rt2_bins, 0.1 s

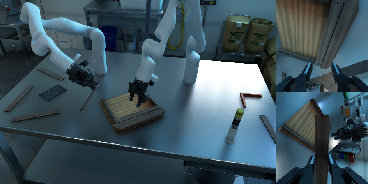R 519 -200 221, 0 74 -67, 21 65 73, 30. L 518 29 146, 12 -26 -96, 61 78 -14, 50. Camera 1415 219 914, -78 -15 -61, -19 98 0

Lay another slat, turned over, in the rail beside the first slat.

0 129 137 136 142 129 128 193 130 131 133 116 131 134 104
